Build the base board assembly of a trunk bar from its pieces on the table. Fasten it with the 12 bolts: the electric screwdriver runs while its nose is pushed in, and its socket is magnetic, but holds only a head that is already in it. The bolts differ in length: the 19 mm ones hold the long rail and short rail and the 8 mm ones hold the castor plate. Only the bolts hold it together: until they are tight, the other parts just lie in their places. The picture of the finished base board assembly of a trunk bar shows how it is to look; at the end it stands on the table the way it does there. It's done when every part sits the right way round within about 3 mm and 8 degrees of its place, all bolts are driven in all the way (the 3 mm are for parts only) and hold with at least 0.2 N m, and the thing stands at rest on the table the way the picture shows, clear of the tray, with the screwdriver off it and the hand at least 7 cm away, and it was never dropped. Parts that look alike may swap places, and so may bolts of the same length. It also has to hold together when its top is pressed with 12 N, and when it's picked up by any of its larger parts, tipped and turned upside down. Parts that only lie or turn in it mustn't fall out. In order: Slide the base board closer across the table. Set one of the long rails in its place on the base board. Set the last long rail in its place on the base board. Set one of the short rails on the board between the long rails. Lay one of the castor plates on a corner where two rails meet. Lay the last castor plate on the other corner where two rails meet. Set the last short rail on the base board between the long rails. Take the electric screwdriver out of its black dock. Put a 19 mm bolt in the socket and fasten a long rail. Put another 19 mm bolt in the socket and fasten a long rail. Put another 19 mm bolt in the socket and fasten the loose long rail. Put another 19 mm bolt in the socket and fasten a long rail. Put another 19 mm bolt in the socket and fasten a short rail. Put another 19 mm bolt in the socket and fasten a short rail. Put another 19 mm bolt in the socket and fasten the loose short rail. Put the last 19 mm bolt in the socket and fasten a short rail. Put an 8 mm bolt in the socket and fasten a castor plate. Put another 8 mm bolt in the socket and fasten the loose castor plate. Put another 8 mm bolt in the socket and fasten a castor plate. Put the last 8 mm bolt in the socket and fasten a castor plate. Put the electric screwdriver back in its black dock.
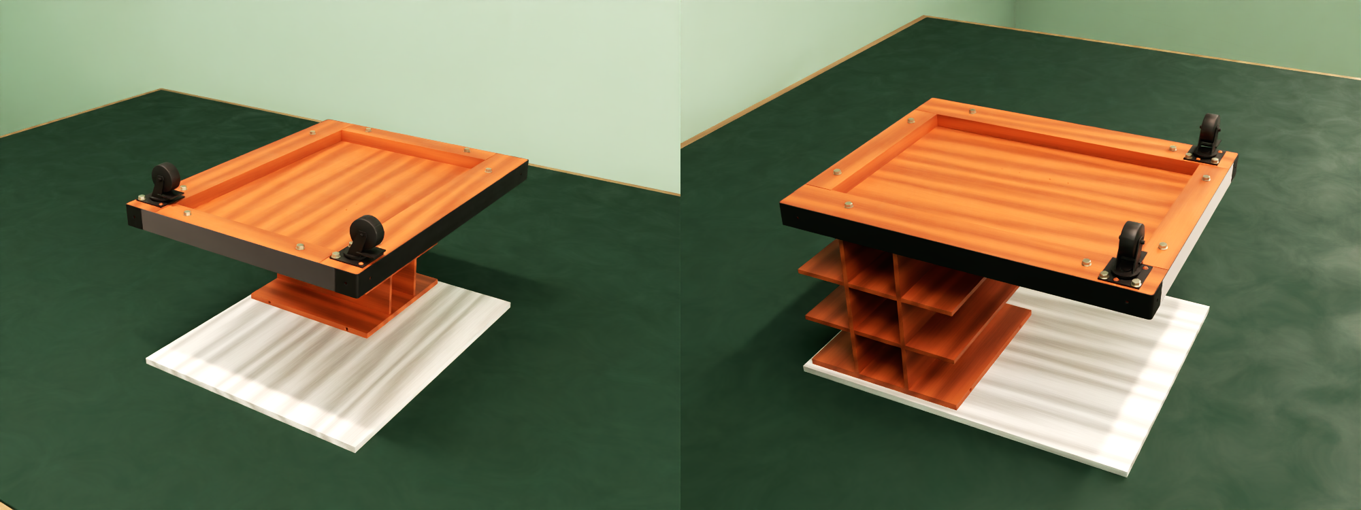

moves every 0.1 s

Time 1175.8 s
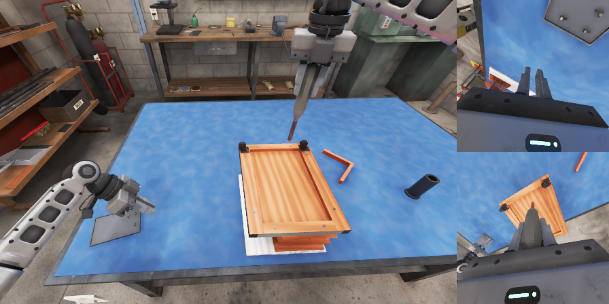C546 R551555357500600501597500478029e589517299 L441635321553585499469520593012e401589250 E500545

R540498524 L481500500519531512500
R541498524 L481500499517533512500
R537501521 L481499499515533512500
R529504516 L481499500514533512500
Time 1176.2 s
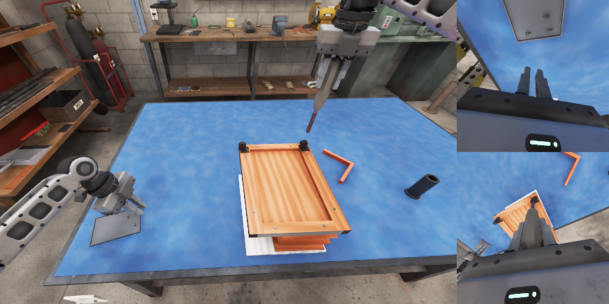C546 R566555365500600501597500477029e589517299 L434635321539592499509497600012e395584251 E500545

R517507509 L481499500513534512500
R507508504 L481500500511535512500
R502506501 L481500500509536512500
R500502500 L482500500507536512500
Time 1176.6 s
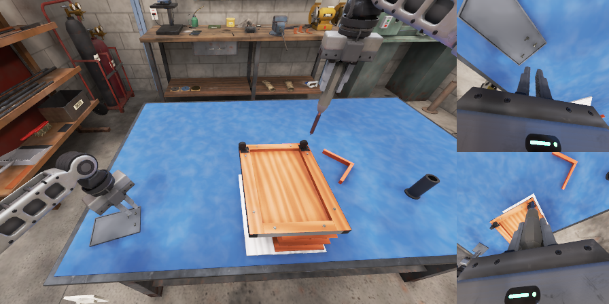C546 R571558368500600501597500478029e589518299 L425634321520598499564488576012e390579253 E500545

L482499499506536512500e493492504
L482500498505535512500
L484505498503531510500
L487511499501525508500
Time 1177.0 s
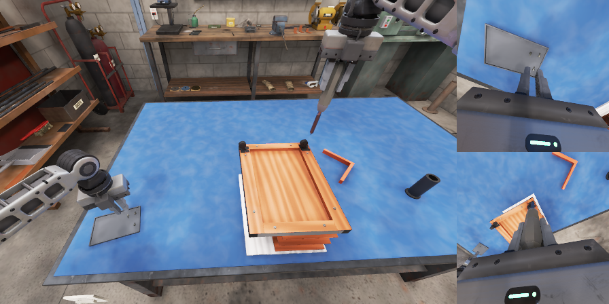C546 R570558368500600501597500478029e588518299 L418635321504600500593497537012e388575254 E500545

L492514500500516505500
L497512500500507502500
L499508499
hold
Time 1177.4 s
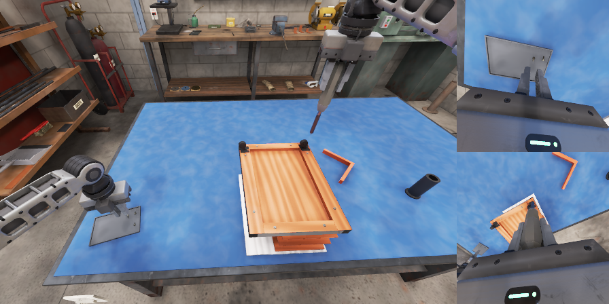C546 R570558368500600501597500477029e588518299 L416639321500600499596500527012e388575255 E500545

hold
hold
hold
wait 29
R500501500
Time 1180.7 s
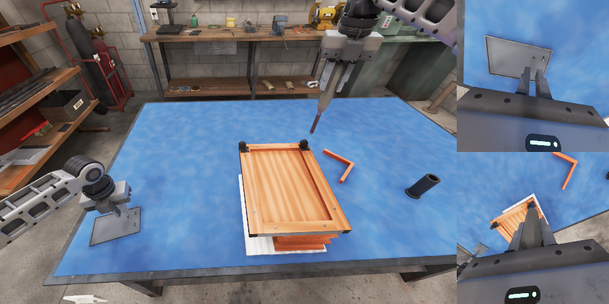C546 R570558368500600501597500477029e588518299 L416640320500600500596500527012e388575255 E500545

R499508499
R499514498e505504498
R500517497
R501515497
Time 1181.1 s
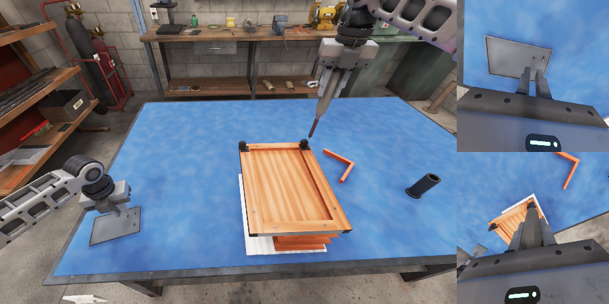C546 R570563367500600501597500477029e590519299 L416639320500600499596500527012e388575255 E500545

R500514498
R501511499
R501508500
R500506500
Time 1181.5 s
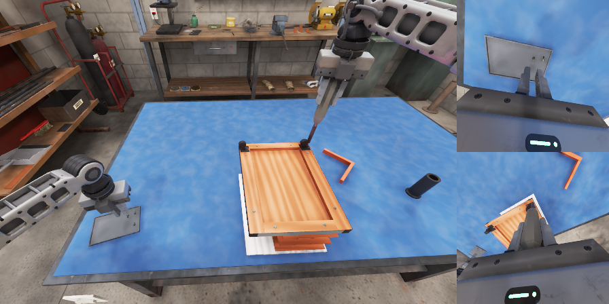C546 R571568367500600501597500477029e592522298 L416639321500600500596500527012e388575255 E500545

R500505500
R500504500
R500505501
hold
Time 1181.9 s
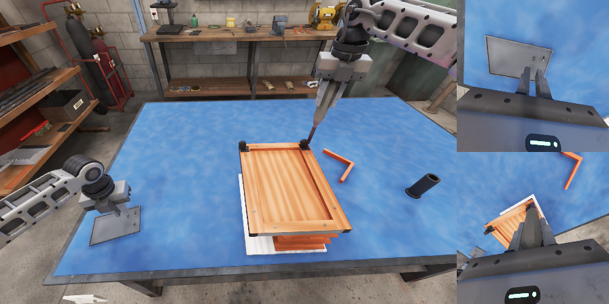C546 R571569367500600501597500477029e592523298 L416639321500600500596500527012e388575255 E500545

hold
hold
hold
hold
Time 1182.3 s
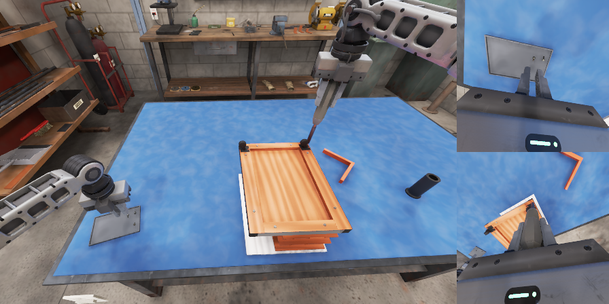C546 R570569367500600501597500477029e592523298 L416639321500600500596500527012e388575255 E500545

hold
hold
R499500500
R499500500
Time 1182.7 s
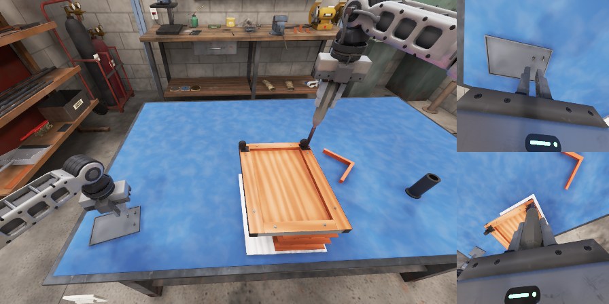C546 R570570367500600501597500477029e592523298 L416639321500600500596500527012e388575255 E500545

R498500500
hold
R498500500
R498500500
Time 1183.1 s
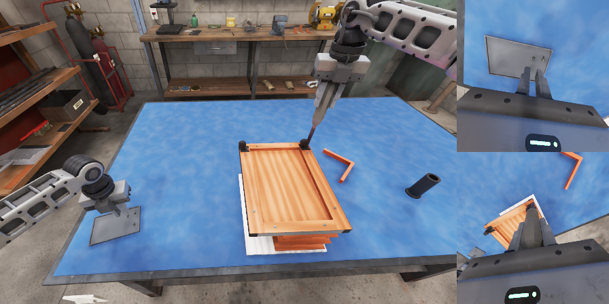C546 R570570367501600501597499477029e592523298 L416639321500600500596500527012e388575255 E500545

hold
R497500500
hold
hold
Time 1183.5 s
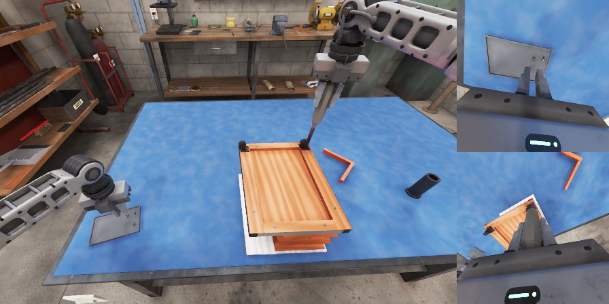C546 R570570367502600501597498477029e591523299 L416639321500600500596500527012e388575255 E500545

R500500500
hold
R501499500
R501500500
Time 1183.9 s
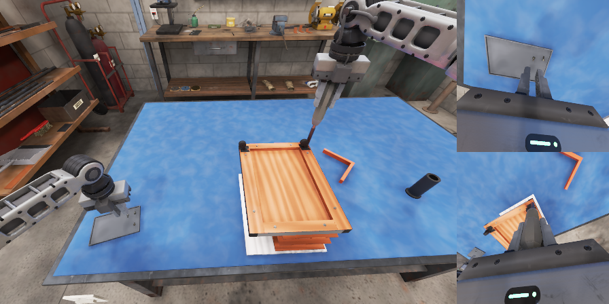C546 R570570367501600501597499478029e592523298 L416639321500600500596500527012e388575255 E500545

hold
hold
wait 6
R500502500
R500504500
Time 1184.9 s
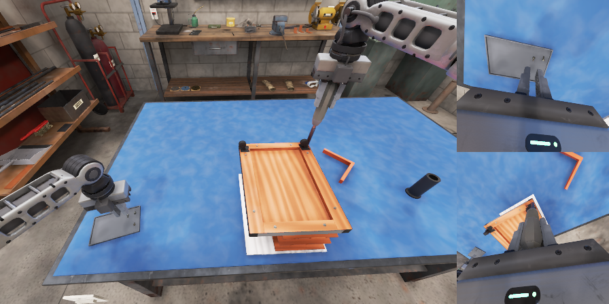C546 R570570367501600501597499477029e592523298 L416639321500600500596500527012e388575255 E500545

R500505500
R500506500
hold
R500506500
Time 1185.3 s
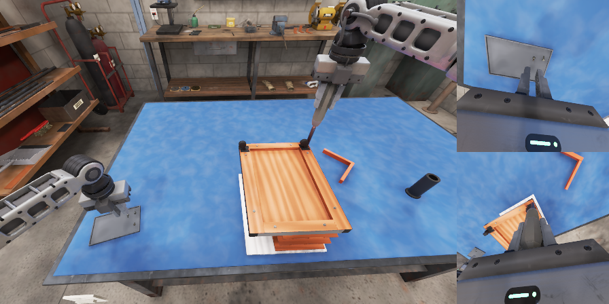C546 R570571367501600501597499478029e592523298 L416639321500600500596500527012e388575255 E500545

R500506501
R500506501
hold
R500506500
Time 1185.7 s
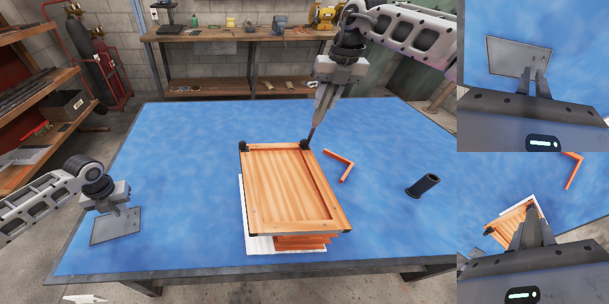C546 R570571367501600501597499477029e592523299 L416639321500600500596500527012e388575255 E500545

hold
hold
hold
R500506501
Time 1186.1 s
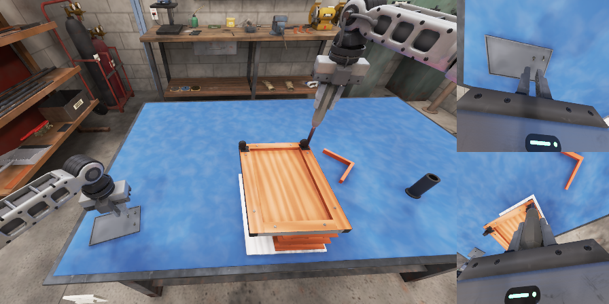C546 R570571367501600501597499478029e592523299 L416639321500600500596500527012e388575255 E500545

hold
R500507500
hold
hold
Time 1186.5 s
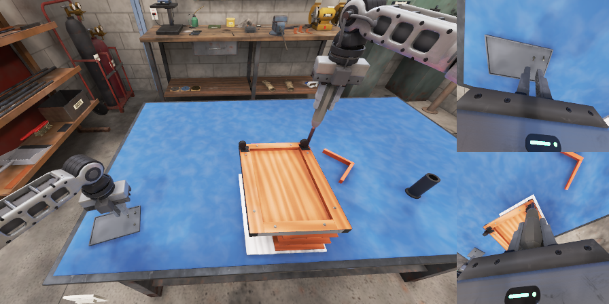C546 R570571367501600502597499478029e592524299 L416639321500600500596500527012e388575255 E500545

R500506501499500501500
R500507501
hold
hold
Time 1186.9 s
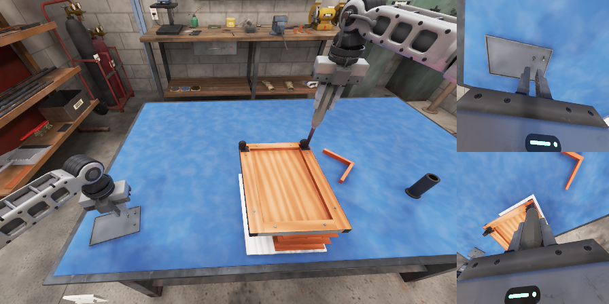C546 R570571367501600501597499478029e592524299 L416639321500600500596500527012e388575255 E500545

R500507500
hold
R500507500
hold
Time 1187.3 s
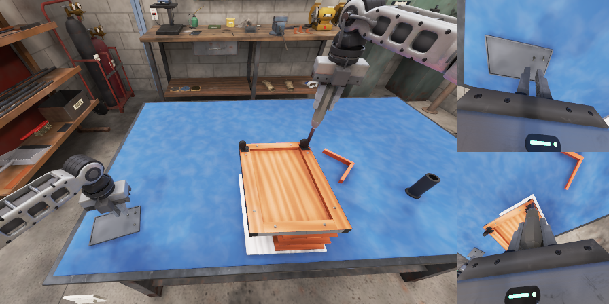C546 R570571367501600501597499478029e592524299 L416639321500600500596500527012e388575255 E500545

R500507500
hold
hold
hold
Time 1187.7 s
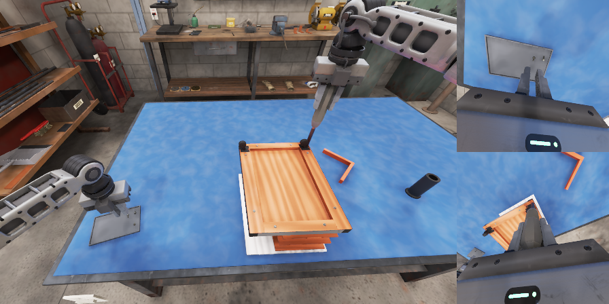C546 R570572367501600501597499478029e592524299 L416639321500600500596500527012e388575255 E500545

hold
R500507500
hold
hold
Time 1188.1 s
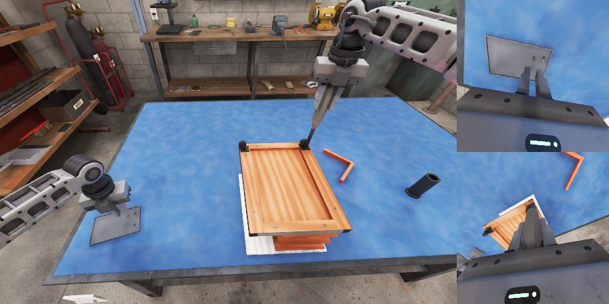C546 R570572367501600501598499478029e592524299 L416639321500600500596500527012e388575255 E500545

hold
hold
hold
hold
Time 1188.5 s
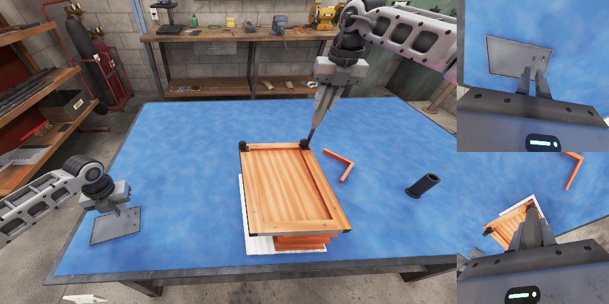C546 R570572367501600501597499478029e592524299 L416639321500600500596500527012e388575255 E500545

R500507500
hold
hold
hold
